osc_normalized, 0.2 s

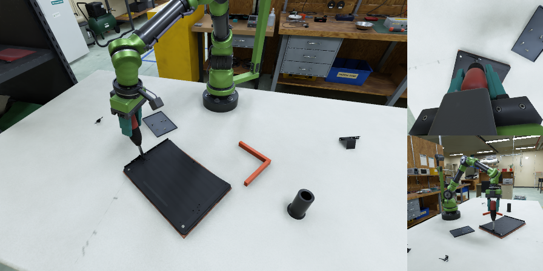R 180 -429 164, -14 -17 -98, -71 71 -3, 41. Camera 678 -441 542, -65 33 -69, 47 88 -2

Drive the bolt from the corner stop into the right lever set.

[0.010, -0.002, 0.000, 0.000, 0.000, 0.000, 0.35]
